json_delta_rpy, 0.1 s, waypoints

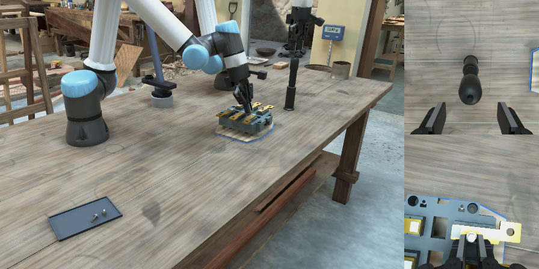R 473 -23 111, 34 6 -94, 20 -98 1, 11. L 463 331 278, 0 0 -100, 0 -100 0, 56. Camera 1072 -979 520, -59 69 -42, 76 65 1

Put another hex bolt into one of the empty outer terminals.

{"right": {"position": {"x": 0.5, "y": -1.0, "z": -0.9}, "rotation": {"roll": -0.2, "pitch": 0.0, "yaw": -0.4}, "grip": 0.09}, "left": {"position": {"x": -0.6, "y": -0.2, "z": 0.0}, "rotation": {"roll": 0.0, "pitch": 0.3, "yaw": -0.1}}}
